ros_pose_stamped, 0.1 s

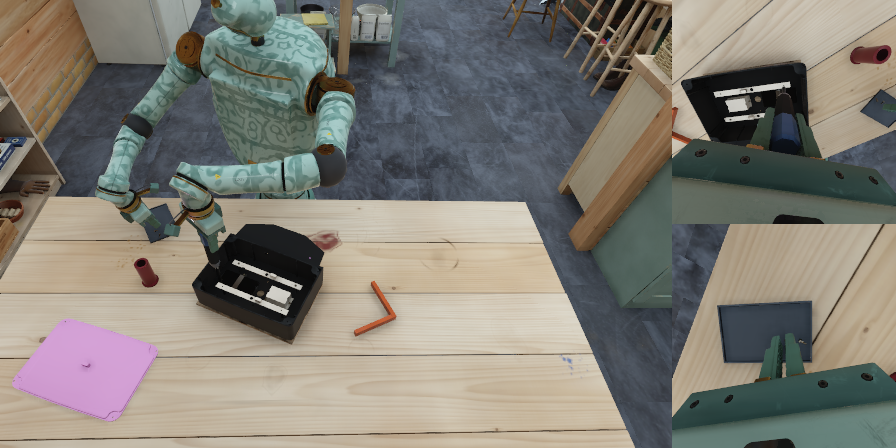R 448 -199 41, -30 10 -95, 34 94 -1, 7. L 536 145 252, 1 0 -100, -26 -97 0, 27. Base. Camera 966 694 1083, -59 -28 -76, -47 88 4
right_pose: {position: {x: 0.4484, y: -0.1992, z: 0.0415}, orientation: {x: -0.171, y: -0.972, z: -0.025, w: 0.161}}
right_gripper: {position: 0.0066}
left_pose: {position: {x: 0.5357, y: 0.1446, z: 0.2524}, orientation: {x: 0.991, y: -0.132, z: 0.007, w: 0.001}}
left_gripper: {position: 0.0272}
base: {forward: 0.0000, left: 0.0000, turn_left: 0.000}

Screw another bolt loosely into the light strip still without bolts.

right_pose: {position: {x: 0.4483, y: -0.1991, z: 0.0415}, orientation: {x: -0.171, y: -0.972, z: -0.025, w: 0.161}}
right_gripper: {position: 0.0083}
left_pose: {position: {x: 0.5355, y: 0.1451, z: 0.2438}, orientation: {x: 0.991, y: -0.132, z: 0.007, w: 0.002}}
left_gripper: {position: 0.0004}
